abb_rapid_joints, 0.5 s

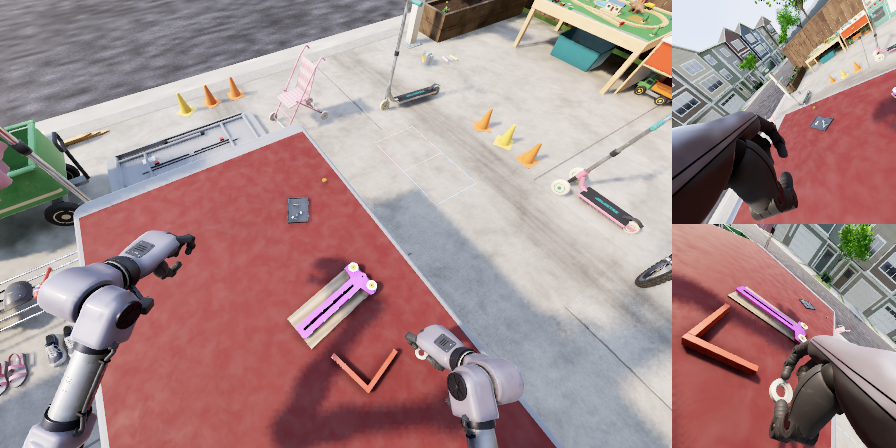R joints -22 5 123 26 -70 -36, 331 -225 832, 0 0 -100, 80 60 0, 15, tips 15 25 108, 23 66 109, 5 45 64, -12 43 56, -28 40 52. L joints 0 38 122 38 -63 -1, 509 359 1028, 26 -1 -97, -91 35 -25, 9, tips 16 -29 108, 22 -63 110, 5 -43 74, -11 -40 66, -27 -37 59. Torso joints 528. Base. Head 0 58. Camera 229 0 1627, 53 0 -85, 0 -100 0
T_ROB_R: MoveAbsJ [-22.0,5.5,122.8,25.9,-70.0,-35.9], vmax, fine, tool0;
T_ROB_R: g_MoveTo 15.3;
T_ROB_R: Set_thumb [15.1,25.0,108.3];
T_ROB_R: Set_index [22.6,65.7,109.4];
T_ROB_R: Set_middle [5.0,44.9,63.6];
T_ROB_R: Set_ring [-11.8,42.8,56.1];
T_ROB_R: Set_little [-27.7,40.1,51.7];
T_ROB_L: MoveAbsJ [0.0,38.2,121.7,38.3,-63.3,-1.0], vmax, fine, tool0;
T_ROB_L: g_MoveTo 9.4;
T_ROB_L: Set_thumb [15.7,-29.1,108.4];
T_ROB_L: Set_index [22.4,-63.5,109.7];
T_ROB_L: Set_middle [5.0,-43.5,74.2];
T_ROB_L: Set_ring [-11.3,-40.1,66.1];
T_ROB_L: Set_little [-27.0,-37.3,59.1];
Set_torso [528.4];
Set_base [0.0,0.0,0.0];
Set_head [-0.1,58.0];

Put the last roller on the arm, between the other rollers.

T_ROB_R: MoveAbsJ [-22.1,5.7,122.8,26.2,-69.8,-35.9], vmax, fine, tool0;
T_ROB_R: g_MoveTo 0.5;
T_ROB_R: Set_thumb [15.9,28.5,107.2];
T_ROB_R: Set_index [22.6,60.9,107.4];
T_ROB_R: Set_middle [5.0,45.0,64.0];
T_ROB_R: Set_ring [-11.7,43.0,56.7];
T_ROB_R: Set_little [-27.5,39.7,51.8];
T_ROB_L: MoveAbsJ [0.1,37.8,121.7,37.9,-63.7,-1.2], vmax, fine, tool0;
T_ROB_L: g_MoveTo 8.8;
T_ROB_L: Set_thumb [15.8,-29.9,108.4];
T_ROB_L: Set_index [23.0,-63.5,109.7];
T_ROB_L: Set_middle [5.0,-43.5,73.7];
T_ROB_L: Set_ring [-11.4,-40.2,65.6];
T_ROB_L: Set_little [-27.2,-37.3,59.1];
Set_base [18.9,-14.9,16.7];
Set_head [0.1,58.0];
